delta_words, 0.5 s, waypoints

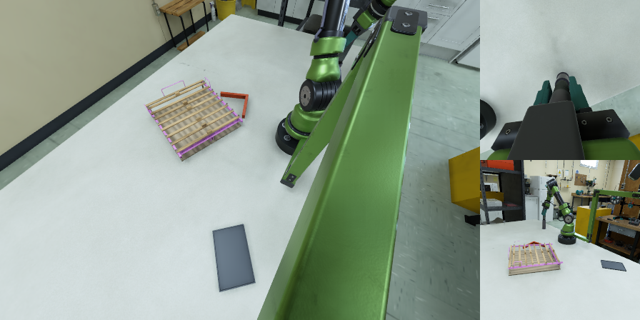R 436 359 738, -23 94 24, 73 0 69, 35. Camera 528, 0 88 47, 100 0 0

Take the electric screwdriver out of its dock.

R up 52 near 1 tipleft 1 close 35
